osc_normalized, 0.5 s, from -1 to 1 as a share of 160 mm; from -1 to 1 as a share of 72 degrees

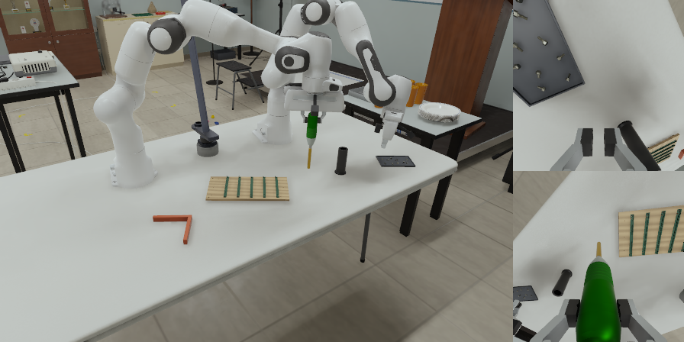R 519 161 301, 0 0 -100, -64 -77 0, 36. L 531 564 102, 9 -29 -95, 60 -75 28, 11. Camera 1429 -676 786, -73 48 -49, 55 83 0

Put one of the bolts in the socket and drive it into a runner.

[-0.002, 0.002, -0.001, 0.000, 0.000, 0.000, 0.99, -0.101, 0.337, -0.355, 0.203, 0.041, -0.202, 0.73]
